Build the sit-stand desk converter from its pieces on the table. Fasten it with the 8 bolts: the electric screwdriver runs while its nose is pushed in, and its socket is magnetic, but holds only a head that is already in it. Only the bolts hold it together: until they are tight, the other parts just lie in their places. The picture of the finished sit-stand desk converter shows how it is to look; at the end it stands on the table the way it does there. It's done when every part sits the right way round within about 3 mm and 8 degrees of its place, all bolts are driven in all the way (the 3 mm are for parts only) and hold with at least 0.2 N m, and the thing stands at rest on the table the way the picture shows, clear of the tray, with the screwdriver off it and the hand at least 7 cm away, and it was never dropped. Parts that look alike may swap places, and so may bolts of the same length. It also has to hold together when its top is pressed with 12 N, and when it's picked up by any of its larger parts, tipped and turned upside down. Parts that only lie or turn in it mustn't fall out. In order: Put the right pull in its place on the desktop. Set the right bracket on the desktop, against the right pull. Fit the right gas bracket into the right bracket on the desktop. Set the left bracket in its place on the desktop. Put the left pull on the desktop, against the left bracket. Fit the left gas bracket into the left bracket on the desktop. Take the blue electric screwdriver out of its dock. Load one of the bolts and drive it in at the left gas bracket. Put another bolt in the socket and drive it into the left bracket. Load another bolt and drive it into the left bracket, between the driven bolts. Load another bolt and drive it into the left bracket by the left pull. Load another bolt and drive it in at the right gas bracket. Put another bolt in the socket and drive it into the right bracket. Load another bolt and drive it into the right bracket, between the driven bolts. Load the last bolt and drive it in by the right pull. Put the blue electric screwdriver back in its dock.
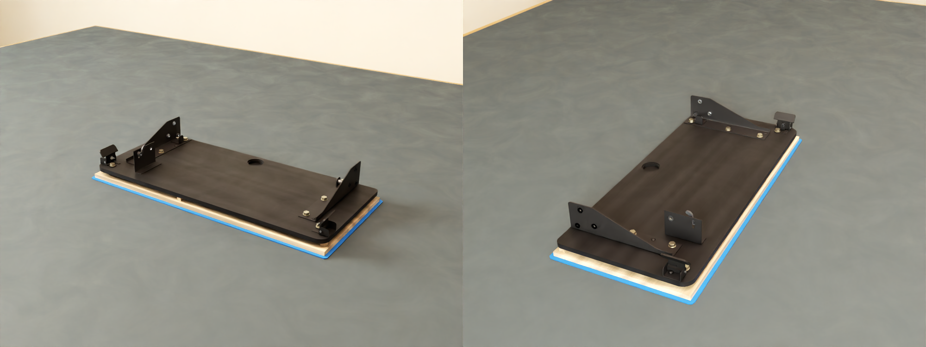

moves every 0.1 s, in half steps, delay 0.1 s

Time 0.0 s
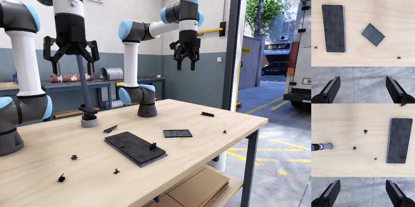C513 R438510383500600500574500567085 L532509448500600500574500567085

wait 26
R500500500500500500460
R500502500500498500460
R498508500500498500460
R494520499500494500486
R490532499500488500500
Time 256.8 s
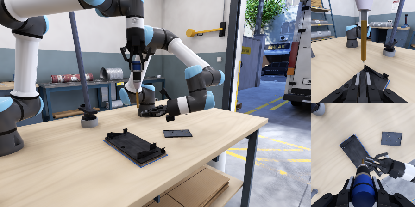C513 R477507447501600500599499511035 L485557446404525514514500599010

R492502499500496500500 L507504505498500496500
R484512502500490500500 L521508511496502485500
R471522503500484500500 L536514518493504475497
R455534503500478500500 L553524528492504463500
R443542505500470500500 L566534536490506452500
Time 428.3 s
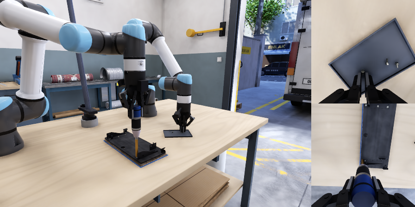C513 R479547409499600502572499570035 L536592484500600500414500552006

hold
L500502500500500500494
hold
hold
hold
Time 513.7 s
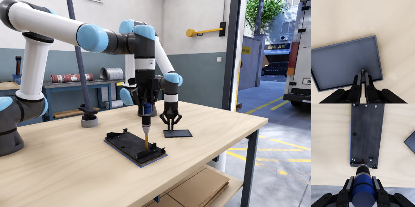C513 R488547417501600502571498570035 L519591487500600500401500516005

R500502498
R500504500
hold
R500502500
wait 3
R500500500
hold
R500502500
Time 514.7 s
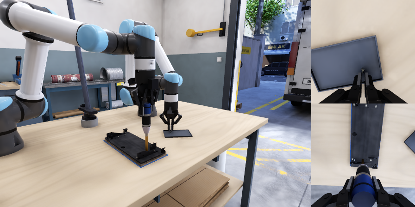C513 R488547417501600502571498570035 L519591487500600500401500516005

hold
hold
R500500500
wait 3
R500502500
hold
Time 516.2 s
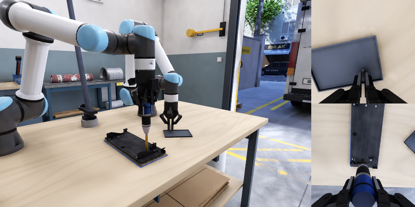C513 R488547417501600502571498570035 L519591487500600500401500516005

R500506500
R500506500
R500506500
hold
R500506500
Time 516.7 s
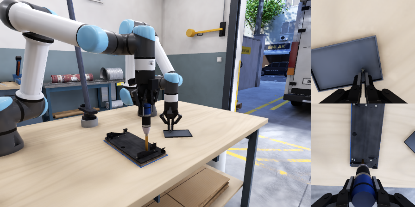C513 R488547417501600502571498570035 L519591487500600500401500516005

R500506500
R500508500
hold
hold
hold
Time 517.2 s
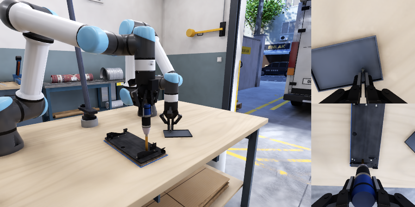C513 R488548417500600502571499570035 L519591487500600500401500516005

hold
hold
hold
hold
R500506500
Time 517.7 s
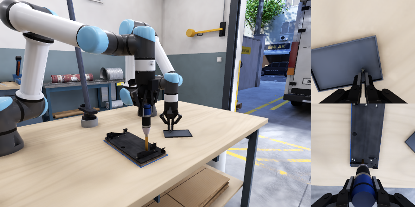C513 R488548417500600502571499570035 L519591487500600500401500516005

R500508500 L500502500
hold
L500502500
L500502500
L500504500
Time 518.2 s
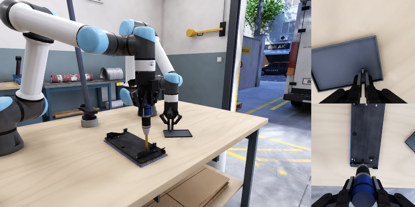C513 R488548417500600502571499570035 L519591487500600500401500516005

R500508500
L500502500
L500502500
L500504500
hold
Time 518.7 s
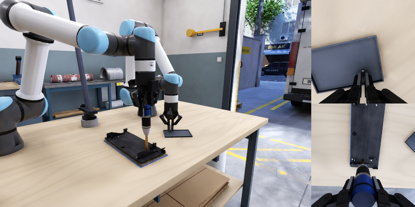C513 R488548417500600502571499570035 L519592487500600500401500516005

R500508502 L500502500
hold
hold
hold
R500508500
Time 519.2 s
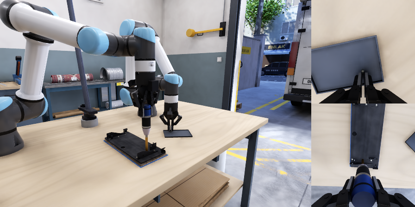C513 R488548417500600501571499570035 L519592487500600500401500516005

hold
hold
hold
L500500500
R498508500
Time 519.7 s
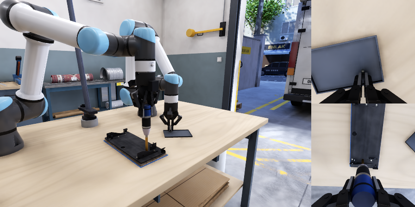C513 R488549417500600501571499570035 L519592487500600500401500516004

L500498500
L500498500500500500503
hold
hold
hold
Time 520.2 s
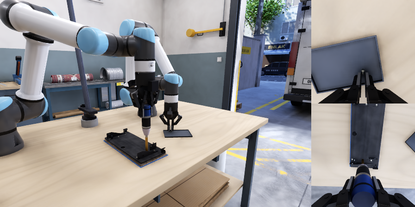C513 R488549417501600502571498570035 L519592487500600500401500516006

hold
hold
hold
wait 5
L500502500
hold
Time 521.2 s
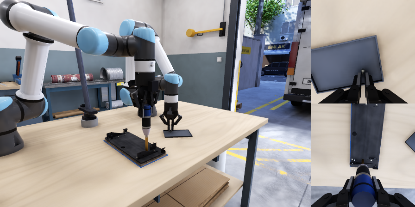C513 R488549417501600502571498570035 L519592487500600500401500516006

L500502500
L500502500
L500504500
hold
hold
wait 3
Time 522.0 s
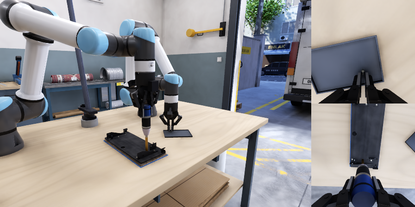C513 R488549417501600502571498570035 L519592487500600500401500516006

hold
hold
L500504500500500500495
hold
hold
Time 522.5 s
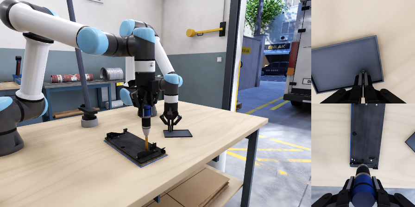C513 R488549417501600502571498570035 L519592487500600500401500516002

L500502500
hold
hold
hold
hold
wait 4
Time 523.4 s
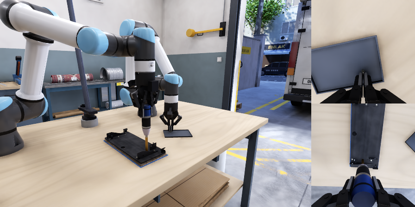C513 R488549417501600502571498570035 L519592487500600500401500516001

hold
hold
hold
hold
hold
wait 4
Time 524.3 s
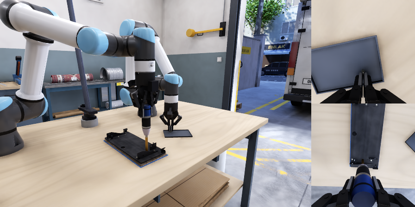C513 R488549417501600502571498570035 L519592487500600500401500516001

hold
hold
hold
hold
hold
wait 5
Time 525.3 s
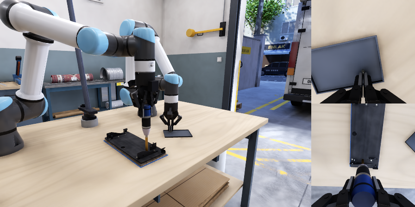C513 R488549417501600502571498570035 L519592487500600500401500516001

hold
hold
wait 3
R500506502 L500500500
R500502502 L500498498
R498494500 L500490496500502500500
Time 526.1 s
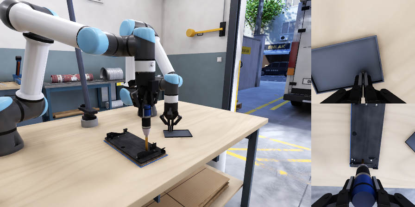C513 R488548417500600501571499570035 L519592487500600500401500516001

R498484500 L496482496498504502500
R498470502 L489474491495508507500
R497452506500496502500 L482468482490516515500
R499440512500490500500 L473464471483524524500
R495434522500484500500 L465464460478532530500
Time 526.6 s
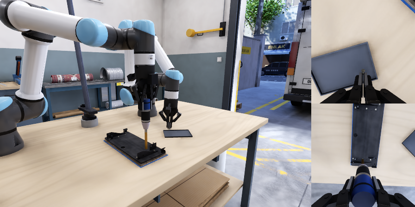C513 R488541418500600502570499572035 L516586483492600495403494525001

R494426536500476500500 L459462455476538535500
R492422549500468500500 L457466455473542541500
R489418557500464500500 L455468452471544543500
R487418563500462500500 L453468452469544543500
R485420563500460500500 L455466452469542543500
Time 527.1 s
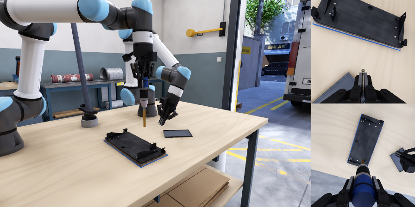C513 R485521430500600501548499588035 L504576471456588482426475562001

R485424563502460500500 L455466452471544545500
R485438555502466502500 L455466452471544543500
R491450545500472502500 L456468450471544543500
R494468532500480500500 L454468450471544543500
R496486516500488500500 L453470452471544543500
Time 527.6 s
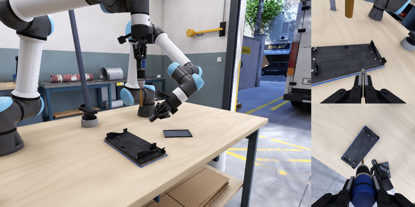C513 R482503445499600501518499598035 L492567458420559488468477592001

R499498508502494500500 L457472457473542543500
R500502502 L460474461475540539500
R500502500500500500500 L468478468478532534500
L477484475485524526500
L486490484490516517500
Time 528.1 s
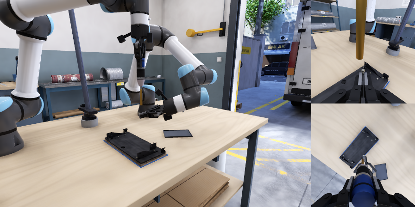C513 R481503446499600501514499599035 L481560448405530508507496600001

L493494493495510509500
L498498498497504506500
hold
hold
R500498500 L500500500
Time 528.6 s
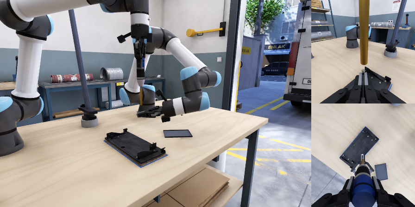C513 R481503446499600501514499599035 L480558446404524513514500599001

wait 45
R498500500
R496504500
R490510499
R484514500
R484518502
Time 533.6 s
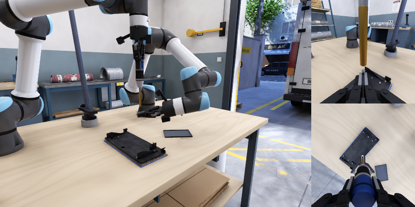C513 R480505446499600501514499599035 L480558446404524513513500599001

R484520502
R488516501
R492510501
R496508500
R498504500
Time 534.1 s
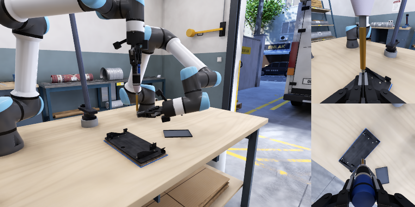C513 R476510446499600501514499599035 L480558446404524513513500599001

hold
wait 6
R500500500
R500502500
R500502500500504500500
R500502500500520500500
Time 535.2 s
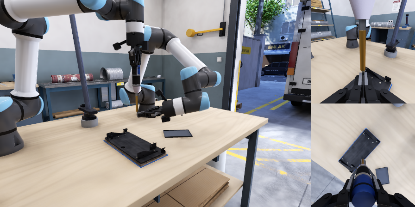C513 R476511446499600501514499599035 L480558446404524513513500599001

R500500500500534500500
R502500500500538500500
R502500500500538500500
R502500500500536500500
R502500500500536500500
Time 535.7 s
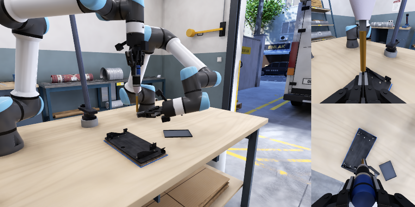C513 R477511446500600502541498591035 L480558446404524513513500599001

R502500500500538500500
R500500500500538498500
R500500500500538498500
R500500500500538500500
R500500500498538500500
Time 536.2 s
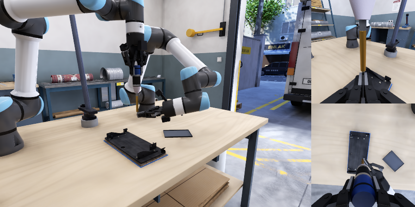C513 R477511446500600502571499571035 L480558446404524513514500599001

R500500502498538498500
R500500500500538498500
R500500500500538500500
R500500500500538500500
R500500500500538500500
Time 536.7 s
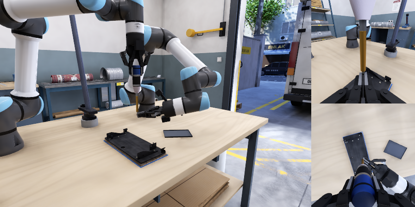C513 R477511446501600502591499541035 L480558446404524513513500599001

R500498500500538500500
R500498500498538498500
R500498502498538498500
R500500500500528500500
R500500500500498500500
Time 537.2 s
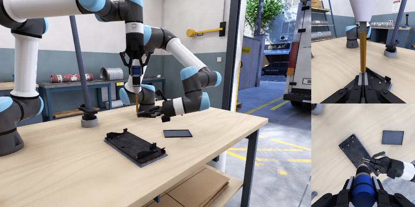C513 R477511447502600501600498505035 L480558446404524513514500599001

R500502498500478500500
R500500500500482500500
hold
R500500500
hold
